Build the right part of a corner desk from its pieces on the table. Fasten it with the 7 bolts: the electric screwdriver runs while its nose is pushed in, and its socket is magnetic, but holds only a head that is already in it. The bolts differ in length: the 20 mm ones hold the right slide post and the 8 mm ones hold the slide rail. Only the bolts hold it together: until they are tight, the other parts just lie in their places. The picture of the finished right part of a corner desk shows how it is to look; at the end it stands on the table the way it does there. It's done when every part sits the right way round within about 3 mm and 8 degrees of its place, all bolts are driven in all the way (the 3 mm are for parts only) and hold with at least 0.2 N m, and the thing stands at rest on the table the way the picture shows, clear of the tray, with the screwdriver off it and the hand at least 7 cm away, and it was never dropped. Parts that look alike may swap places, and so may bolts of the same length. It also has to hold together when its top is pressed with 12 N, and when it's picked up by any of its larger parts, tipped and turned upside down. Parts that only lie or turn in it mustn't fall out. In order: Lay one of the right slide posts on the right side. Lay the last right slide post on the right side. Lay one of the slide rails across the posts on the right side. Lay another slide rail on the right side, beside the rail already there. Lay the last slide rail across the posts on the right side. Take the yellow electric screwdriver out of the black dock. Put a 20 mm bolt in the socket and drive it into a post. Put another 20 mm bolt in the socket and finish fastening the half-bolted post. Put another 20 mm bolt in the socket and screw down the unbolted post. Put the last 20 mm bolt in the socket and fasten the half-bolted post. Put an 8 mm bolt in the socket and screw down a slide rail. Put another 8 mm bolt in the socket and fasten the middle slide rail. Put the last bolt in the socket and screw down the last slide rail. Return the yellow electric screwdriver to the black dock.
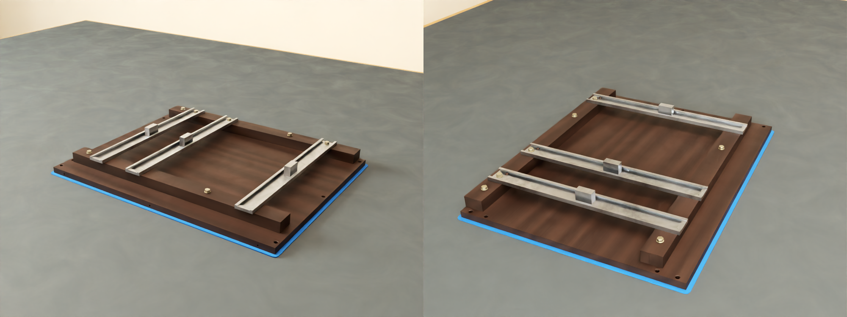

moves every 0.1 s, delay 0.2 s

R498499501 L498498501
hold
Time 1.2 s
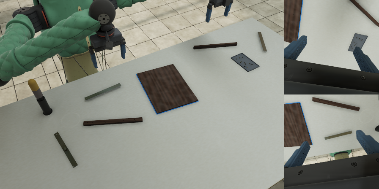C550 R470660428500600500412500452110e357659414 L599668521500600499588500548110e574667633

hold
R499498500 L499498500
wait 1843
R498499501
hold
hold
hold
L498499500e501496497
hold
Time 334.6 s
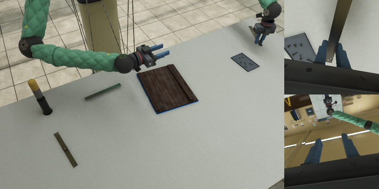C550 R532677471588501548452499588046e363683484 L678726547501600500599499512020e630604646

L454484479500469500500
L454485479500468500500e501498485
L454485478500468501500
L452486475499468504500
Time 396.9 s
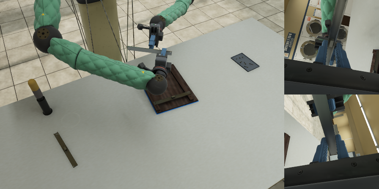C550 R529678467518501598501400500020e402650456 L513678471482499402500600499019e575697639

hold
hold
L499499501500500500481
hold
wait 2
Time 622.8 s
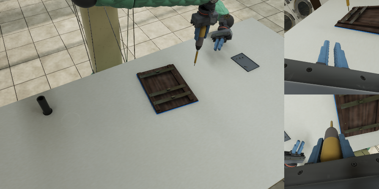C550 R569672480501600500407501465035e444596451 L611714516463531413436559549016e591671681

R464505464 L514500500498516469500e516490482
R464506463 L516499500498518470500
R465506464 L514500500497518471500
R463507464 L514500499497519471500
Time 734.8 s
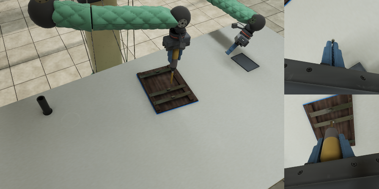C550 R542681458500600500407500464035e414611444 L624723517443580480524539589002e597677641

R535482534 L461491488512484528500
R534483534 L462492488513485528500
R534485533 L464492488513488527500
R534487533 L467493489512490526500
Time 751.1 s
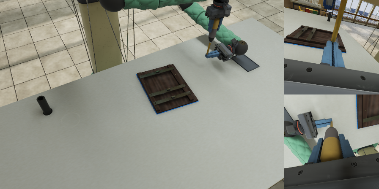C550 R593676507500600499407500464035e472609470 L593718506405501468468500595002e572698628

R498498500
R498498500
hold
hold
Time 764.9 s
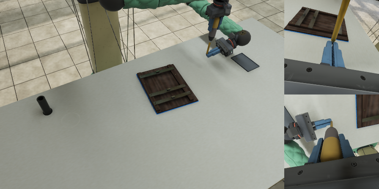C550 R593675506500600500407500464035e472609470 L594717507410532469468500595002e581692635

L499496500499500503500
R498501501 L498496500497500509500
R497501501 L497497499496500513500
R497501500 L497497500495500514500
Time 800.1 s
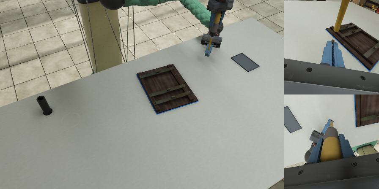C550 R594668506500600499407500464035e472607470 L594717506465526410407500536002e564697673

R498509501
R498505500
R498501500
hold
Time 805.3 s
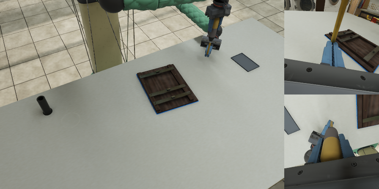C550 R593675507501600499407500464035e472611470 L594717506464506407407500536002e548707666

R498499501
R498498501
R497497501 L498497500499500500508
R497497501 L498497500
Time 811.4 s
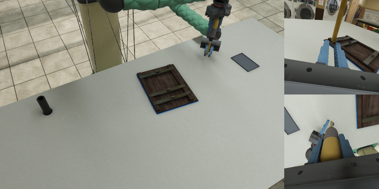C550 R593675506500600499407500464035e472611470 L594717507464500407407500536013e546708667

R463489491e474503483 L515487522510500496500
R453493489 L519485522518500493510e547468527
R449497489 L519488519524500490500e545470518
R449501489 L519491515528500489507e546469508
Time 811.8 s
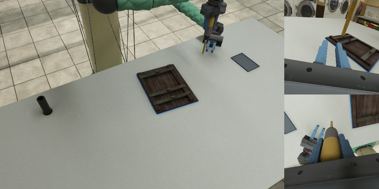C550 R582671503500600499407500464035e459610461 L600713516465511407407500536027e557699678

R448503487 L520491512530500488500
R447506488 L519492510530500488505e565451498
R446508489 L518493510530500488500
R446509489 L516492510529500488505
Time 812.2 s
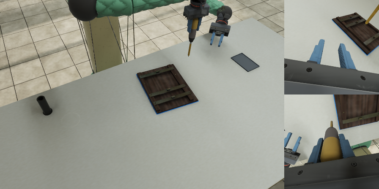C550 R560673498500600499407500464035e440612452 L608709522469552421407500536039e580681682

R446509488 L516491511530500488500
R447510489501501501500 L515491510530500488500
R448510488 L516491510530501488500
R448512489 L515491509529501489500
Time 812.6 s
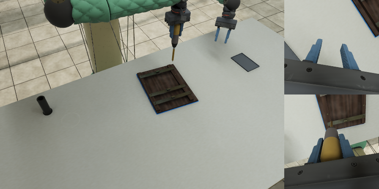C550 R541677494500600499407500464035e424613447 L615707525479582446407500536044e596667678

R449514490 L512492507526500490500
R451516491 L509492506522500491500
R453519491 L505494504516500494500
R459521493 L502495503509500497500
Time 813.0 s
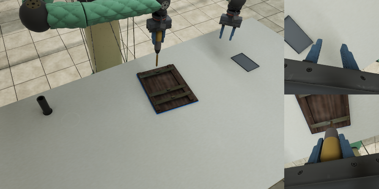C550 R519683489500600500406500465035e402616444 L622704529494599484407500536044e608658663

R469520495
R481516497
R490514498
R496509499
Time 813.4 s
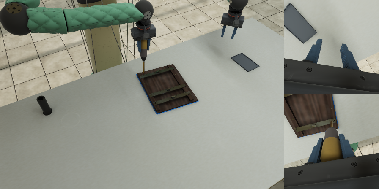C550 R503692485500600500406500465035e385619444 L624702530500600500407500536044e610657656

hold
hold
hold
hold
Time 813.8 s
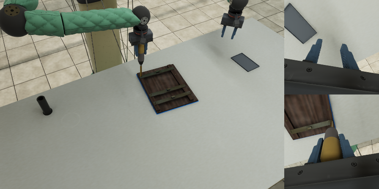C550 R500697484499600500406499465035e383621445 L624703530500600500407500536044e610657656

hold
hold
hold
hold
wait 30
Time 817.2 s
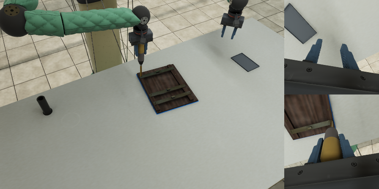C550 R500697484499600500406500465035e383621445 L624703530500600500407500536044e610657656

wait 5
R499498501
R499500503
R499502505
R498501505
R498500502
R499499501
R499499501
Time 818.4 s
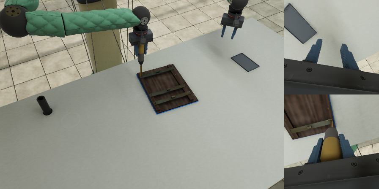C550 R500698486499600500406499465035e383622445 L624703530500600500407500536044e610657656

R499500501
hold
hold
hold
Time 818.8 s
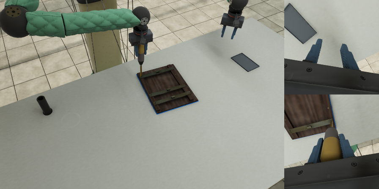C550 R500699486499600500406499465035e383622445 L624703530500600500407500536044e610657656

hold
R498499500
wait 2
R499499501
hold
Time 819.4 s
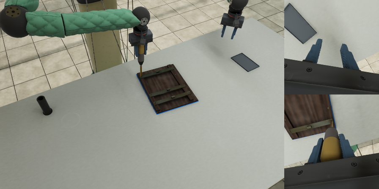C550 R500699486500600500406500465035e383622445 L624703530500600500407500536044e610657656

hold
R499501500
R498502500
R498502501
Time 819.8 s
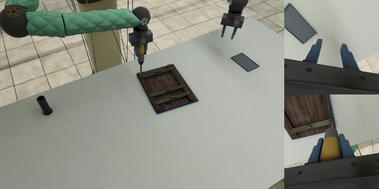C550 R500699486499600500406499465035e383622445 L624703530500600500407500536044e610657656

hold
R499502501
R499502500
R499502500
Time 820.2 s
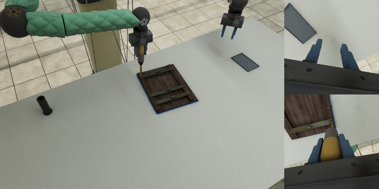C550 R500699486499600501406499465035e383623445 L624703530500600500407500536044e610657656

R498502500
R498503500
hold
hold
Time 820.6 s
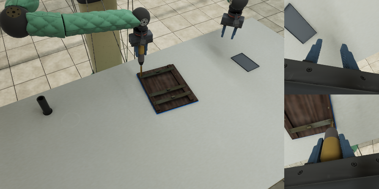C550 R501700486500600501406500465035e383623445 L624703530500600500407500536044e610657656

hold
hold
hold
hold
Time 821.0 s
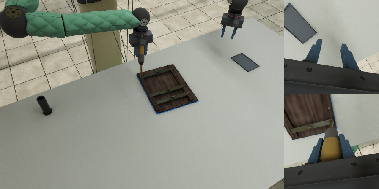C550 R501700486500600500406500465035e383623445 L624703530500600500407500536044e610657656

hold
Re503512504
hold
R498503501
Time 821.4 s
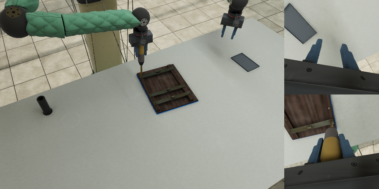C550 R500700486500600500406500465035e383624446 L624703530500600500407500536044e610657656

R498501501
R498502501
hold
R498502501
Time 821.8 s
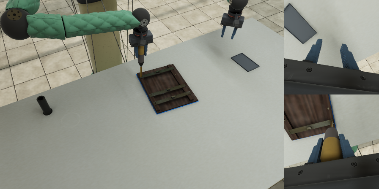C550 R500700486500600500406500465035e383626446 L624703530500600500407500536044e610657656

R498503501
hold
hold
R498502501
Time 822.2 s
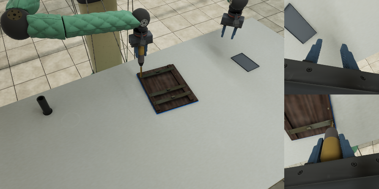C550 R500701486500600500406500465035e383626446 L624703530500600500407500536044e610657656

R498503501
hold
hold
R498503501
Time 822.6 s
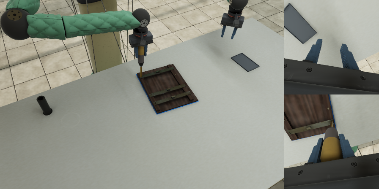C550 R500701486500600500406500465035e383626446 L624703530500600500407500536044e610657656

hold
hold
hold
R498503501
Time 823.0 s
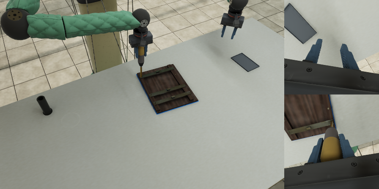C550 R500701486500600500406500465035e383626446 L624703530500600500407500536044e610657656

hold
hold
hold
R498503501
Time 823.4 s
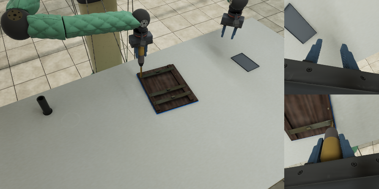C550 R500701486500600500406500465035e383626446 L624703530500600500407500536044e610657656

hold
hold
hold
hold
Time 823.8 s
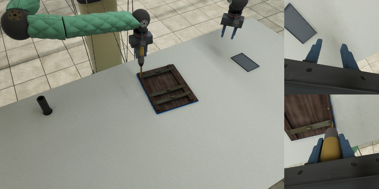C550 R500702486500600500406500465035e383626446 L624703530500600500407500536044e610657656

Re501514504
hold
R498503501
hold
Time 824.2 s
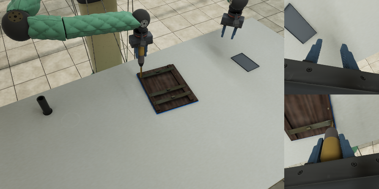C550 R500702486500600500406500465035e382628447 L624703530500600500407500536044e610657656

hold
R498503501
hold
hold
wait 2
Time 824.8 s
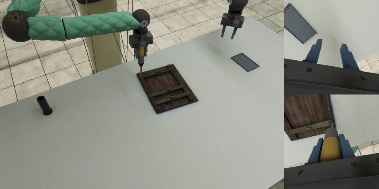C550 R500702486500600500406500465035e382629447 L624703530500600500407500536044e610657656

hold
R498504501
hold
R498503501
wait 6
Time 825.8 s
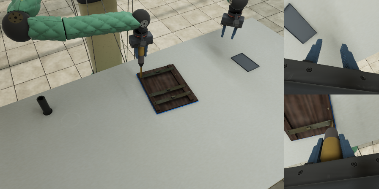C550 R501702486500600500406500465035e382629447 L624703530500600500407500536044e610657656

hold
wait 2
Re501509503
hold
hold
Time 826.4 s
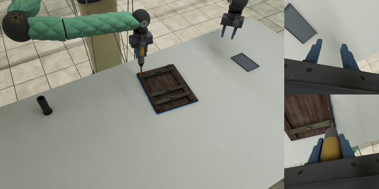C550 R501702486500600500406500465035e382630447 L624703530500600500407500536044e610657656

hold
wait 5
R498501501
R498498501
R497493501
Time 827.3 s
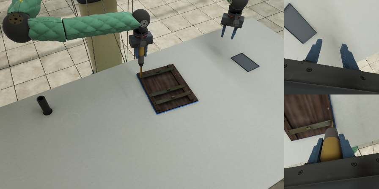C550 R500702486500600500406500465035e382631448 L624703530500600500407500536044e610657656

R496488500
R491479497
R484469493 L498498501
R474466490
